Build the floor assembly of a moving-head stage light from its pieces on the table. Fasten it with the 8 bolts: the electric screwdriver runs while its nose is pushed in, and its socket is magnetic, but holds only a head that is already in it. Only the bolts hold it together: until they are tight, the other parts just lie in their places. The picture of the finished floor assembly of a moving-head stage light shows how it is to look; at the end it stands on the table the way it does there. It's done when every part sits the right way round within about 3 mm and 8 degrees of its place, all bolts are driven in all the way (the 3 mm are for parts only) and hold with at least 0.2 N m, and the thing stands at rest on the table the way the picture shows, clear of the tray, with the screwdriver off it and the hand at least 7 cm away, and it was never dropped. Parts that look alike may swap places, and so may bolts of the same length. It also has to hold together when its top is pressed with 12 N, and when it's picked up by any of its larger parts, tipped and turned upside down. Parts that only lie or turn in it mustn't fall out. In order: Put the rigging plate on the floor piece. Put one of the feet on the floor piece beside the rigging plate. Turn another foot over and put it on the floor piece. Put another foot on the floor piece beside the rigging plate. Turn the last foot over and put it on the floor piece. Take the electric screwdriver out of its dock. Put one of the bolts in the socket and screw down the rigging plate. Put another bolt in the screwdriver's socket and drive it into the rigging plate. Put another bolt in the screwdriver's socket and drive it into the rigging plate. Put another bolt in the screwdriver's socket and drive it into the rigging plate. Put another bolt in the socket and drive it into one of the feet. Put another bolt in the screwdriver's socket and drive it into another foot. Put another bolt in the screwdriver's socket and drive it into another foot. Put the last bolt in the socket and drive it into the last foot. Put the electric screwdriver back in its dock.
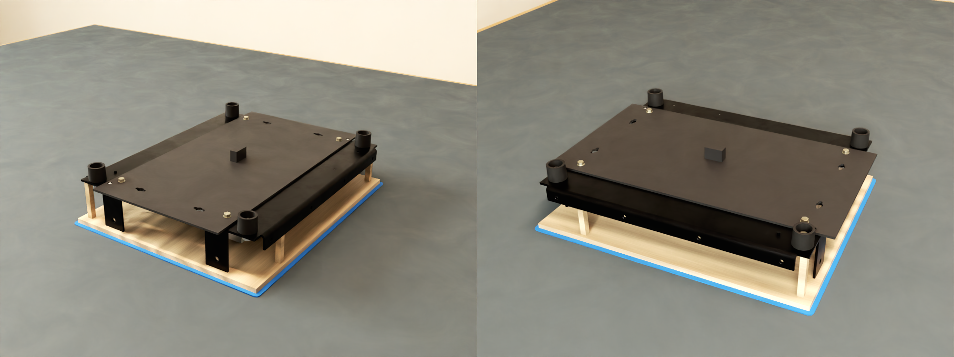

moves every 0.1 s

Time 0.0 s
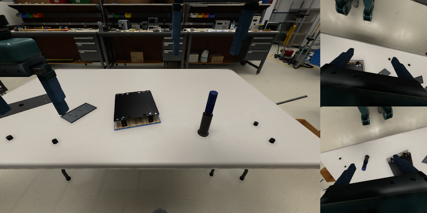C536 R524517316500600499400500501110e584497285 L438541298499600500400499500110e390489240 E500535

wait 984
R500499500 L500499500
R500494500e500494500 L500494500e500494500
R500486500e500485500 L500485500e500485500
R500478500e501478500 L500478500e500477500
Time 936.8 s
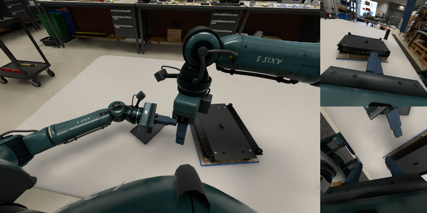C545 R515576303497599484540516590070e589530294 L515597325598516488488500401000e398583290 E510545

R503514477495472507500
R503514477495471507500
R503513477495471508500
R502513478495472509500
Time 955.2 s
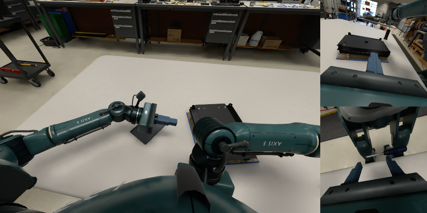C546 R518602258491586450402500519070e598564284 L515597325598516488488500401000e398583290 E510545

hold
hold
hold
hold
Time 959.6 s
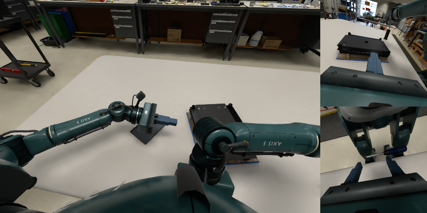C546 R518602258491586450402500519070e598564284 L515597325598516488488500401000e398583290 E510545

hold
hold
hold
hold
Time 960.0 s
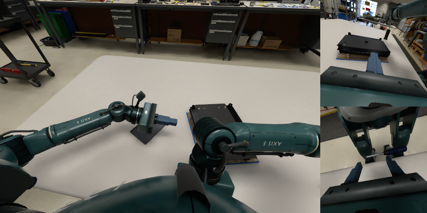C546 R518602258491586450402500519070e598564284 L515597325598516488488500401000e398583290 E510545

hold
hold
hold
hold
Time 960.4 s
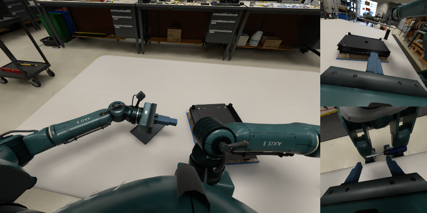C546 R518602258491586450402500519070e598564284 L515597325598516488488500401000e398583290 E510545

hold
hold
hold
hold
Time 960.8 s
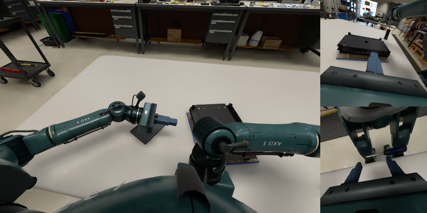C546 R518602258491586450402500519070e598564284 L515597325598516488488500401000e398583290 E510545

hold
hold
hold
hold
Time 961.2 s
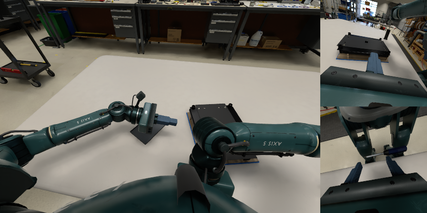C546 R518602258491586450402500519070e598564284 L515597325598516488488500401000e398583290 E510545

hold
hold
hold
hold
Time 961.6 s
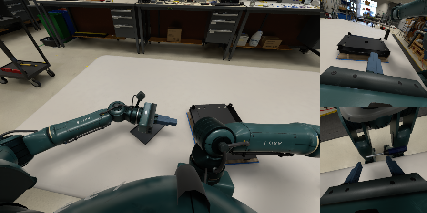C546 R518602258491586450402500519070e598564284 L515597325598516488488500401000e398583290 E510545

hold
hold
hold
hold
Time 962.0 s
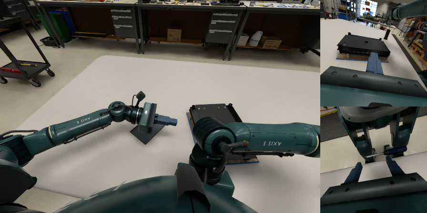C546 R518602258491586450402500519070e598564284 L515597325598516488488500401000e398583290 E510545

hold
hold
hold
hold
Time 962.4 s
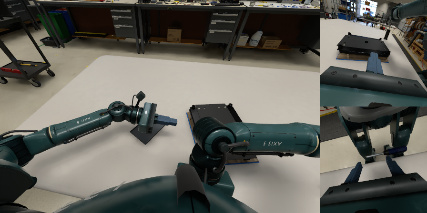C546 R518602258491586450402500519070e598564284 L515597325598516488488500401000e398583290 E510545

hold
hold
hold
hold
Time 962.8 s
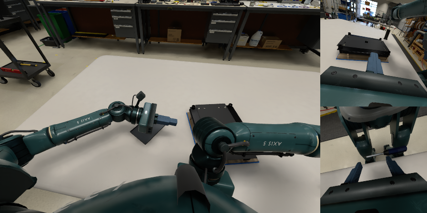C546 R518602258491586450402500519070e598564284 L515597325598516488488500401000e398583290 E510545

hold
hold
hold
hold
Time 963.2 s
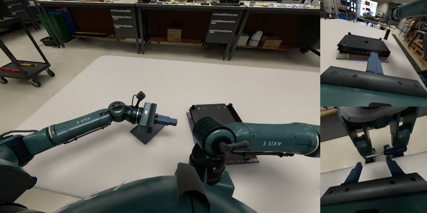C546 R518602258491586450402500519070e598564284 L515597325598516488488500401000e398583290 E510545

hold
hold
hold
hold
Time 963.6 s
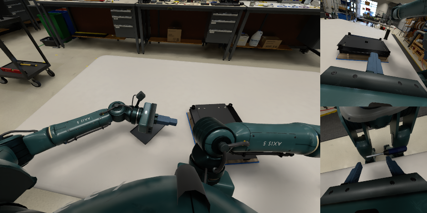C546 R518602258491586450402500519070e598564284 L515597325598516488488500401000e398583290 E510545

hold
hold
hold
hold
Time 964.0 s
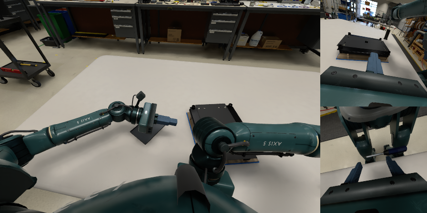C546 R518602258491586450402500519070e598564284 L515597325598516488488500401000e398583290 E510545

hold
hold
hold
hold
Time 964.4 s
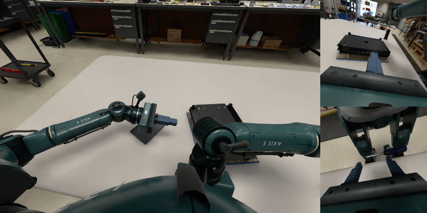C546 R518602258491586450402500519070e598564284 L515597325598516488488500401000e398583290 E510545

hold
hold
B498500500
B494500500
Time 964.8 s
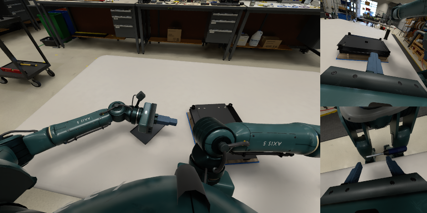C546 R518602257491586450402500519070e598564284 L515597325598516488488500401000e398583289 E510545

B492500500
B492500500
B494500500
hold
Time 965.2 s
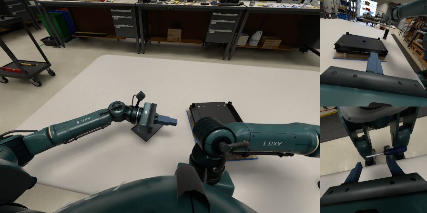C546 R519604255491586450402500518070e599565282 L515599323598516489489500401000e399585286 E510545

hold
hold
hold
hold
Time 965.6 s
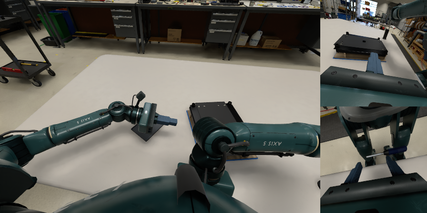C545 R519602258491586450402500518070e599563285 L516597326598516489488500401000e399583290 E510545

hold
hold
hold
hold
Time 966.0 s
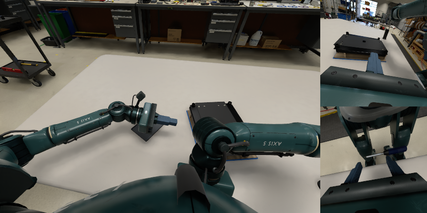C545 R519602258491586450402500518070e599563285 L516597326598516489488500401000e399583290 E510545

hold
hold
hold
hold
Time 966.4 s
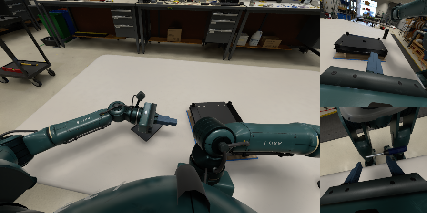C545 R519602258491586450402500518070e599563285 L516597326598516489488500401000e399583290 E510545

hold
hold
hold
hold
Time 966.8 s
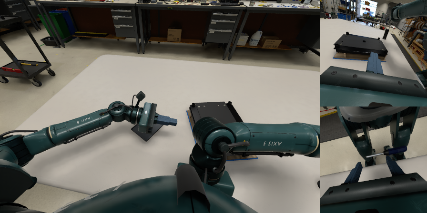C545 R519602258491586450402500518070e599563285 L516597326598516489488500401000e399583290 E510545

hold
hold
hold
hold
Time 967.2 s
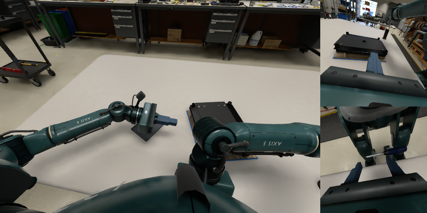C545 R519602258491586450402500518070e599563285 L516597326598516489488500401000e399583290 E510545

hold
hold
hold
hold
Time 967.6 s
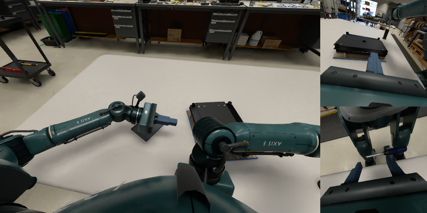C545 R519602258491586450402500518070e599563285 L516597326598516489488500401000e399583290 E510545

hold
hold
hold
hold
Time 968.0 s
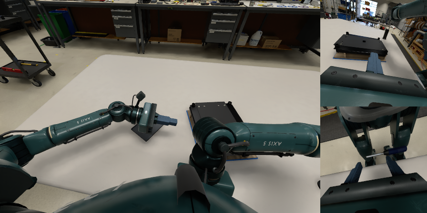C545 R519602258491586450402500518070e599563285 L516597326598516489488500401000e399583290 E510545

hold
hold
hold
hold
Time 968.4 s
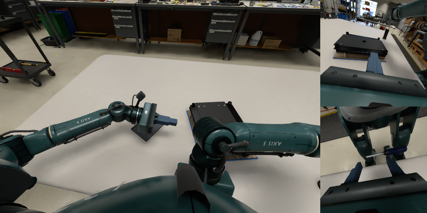C545 R519602258491586450402500518070e599563285 L516597326598516489488500401000e399583290 E510545

hold
hold
hold
hold
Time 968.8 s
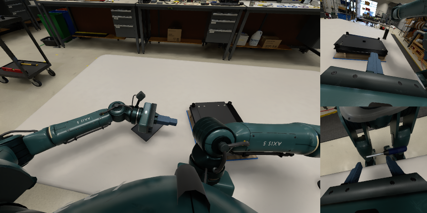C545 R519602258491586450402500518070e599563285 L516597326598516489488500401000e399583290 E510545

hold
hold
hold
hold
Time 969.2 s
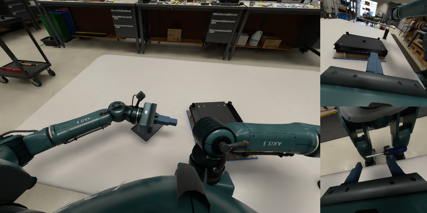C545 R519602258491586450402500518070e599563285 L516597326598516489488500401000e399583290 E510545

hold
hold
hold
hold
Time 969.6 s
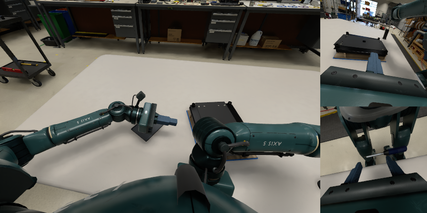C545 R519602258491586450402500518070e599563285 L516597326598516489488500401000e399583290 E510545

hold
hold
hold
hold
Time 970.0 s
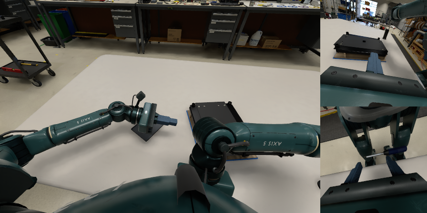C545 R519602258491586450402500518070e599563285 L516597326598516489488500401000e399583290 E510545

hold
hold
hold
hold
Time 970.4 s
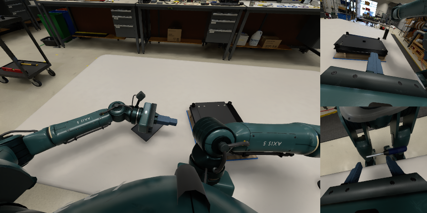C545 R519602258491586450402500518070e599563285 L516597326598516489488500401000e399583290 E510545

hold
hold
hold
hold
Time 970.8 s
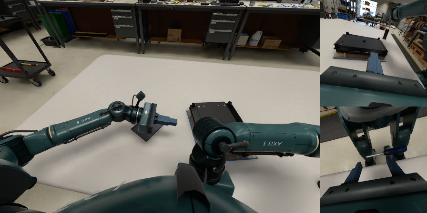C545 R519602258491586450402500518070e599563285 L516597326598516489488500401000e399583290 E510545

hold
B499500500
B497500500
B494500500
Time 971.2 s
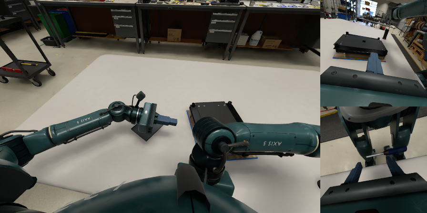C545 R519602258491586450402500518070e599563285 L515597326598516489488500401000e399583290 E510545

B492500500
B491500500
B490500500
B489500500
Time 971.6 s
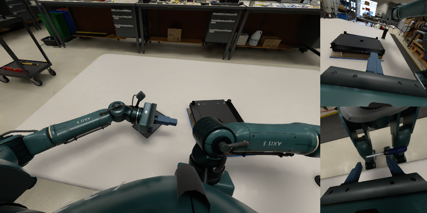C544 R520605253491586450402500518070e600566280 L516600321598516489489500401000e400586284 E510545

B487500500
B486500500
B485500500
B485500500
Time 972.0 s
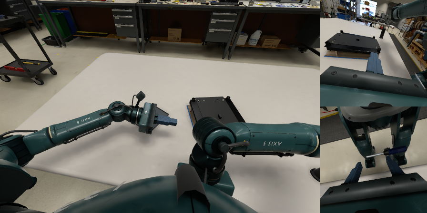C545 R517606254490586450402500519070e597567280 L514601322598516487487500401000e397587287 E510545

B485500500
B484500500
B484500499
B485500499
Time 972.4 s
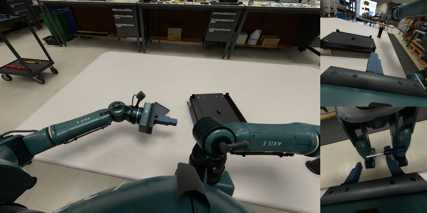C546 R519607260491586450402500518070e599569286 L515602327598516489489500401000e399588291 E510545

B486500500
B486500500
B487500500
B489500500
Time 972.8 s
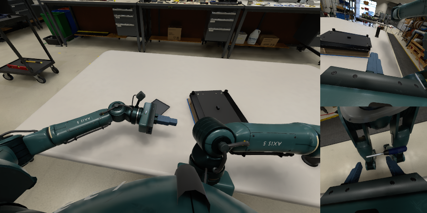C545 R520599255491586450402500518070e600561282 L516594323598516489489500401000e400580287 E510545

B490500500
B491500500
B493500500
B495500500
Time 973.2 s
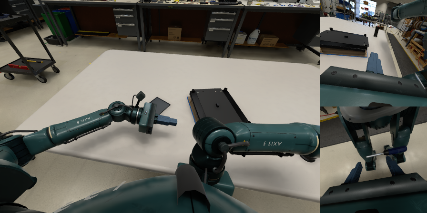C545 R516598257490586451402500519070e596560283 L513593325598516487487500401000e396579290 E510545

B497500500
hold
hold
hold
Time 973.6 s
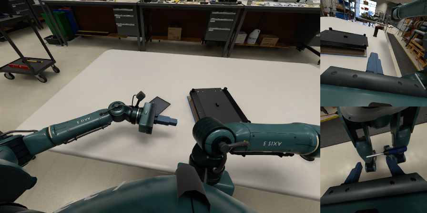C545 R516598258490586450402500519070e596560283 L513593325598516487487500401000e396579291 E510545

hold
hold
hold
hold
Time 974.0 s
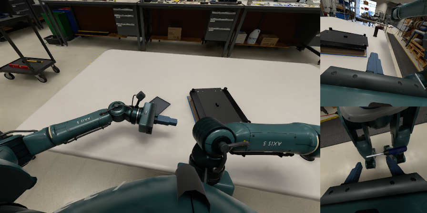C545 R516598258490586450402500519070e596560283 L513593325598516487487500401000e396579291 E510545

hold
hold
hold
hold
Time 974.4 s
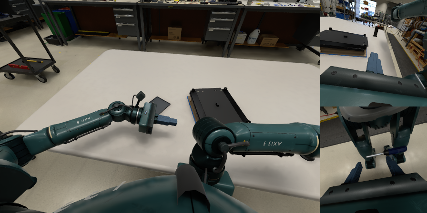C545 R516598258490586450402500519070e596560283 L513593325598516487487500401000e396579291 E510545

hold
hold
hold
hold
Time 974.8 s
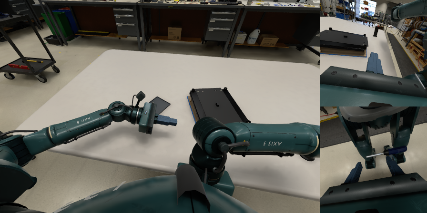C545 R516598258490586450402500519070e596560283 L513593325598516487487500401000e396579291 E510545

hold
hold
hold
hold
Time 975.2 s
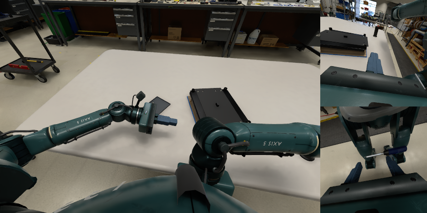C545 R516598258490586450402500519070e596560283 L513593325598516487487500401000e396579291 E510545

hold
hold
hold
hold
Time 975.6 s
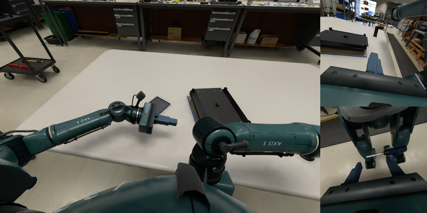C545 R516598258490586450402500519070e596560283 L513593325598516487487500401000e396579291 E510545

hold
hold
hold
hold
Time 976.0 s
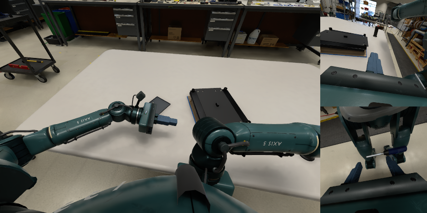C545 R516598258490586450402500519070e596560283 L513593325598516487487500401000e396579291 E510545

hold
hold
hold
hold
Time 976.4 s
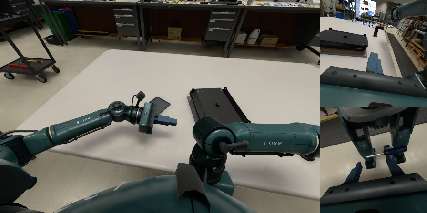C545 R516598258490586450402500519070e596560283 L513593325598516487487500401000e396579291 E510545

hold
hold
hold
hold
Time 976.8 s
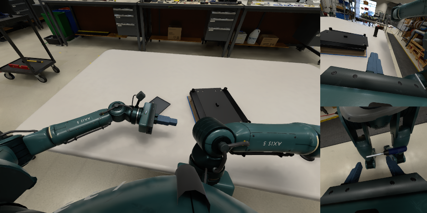C545 R516598258490586450402500519070e596560283 L513593325598516487487500401000e396579291 E510545

hold
R496502500499500500460
R490505500496500501460
R483509500493500501460
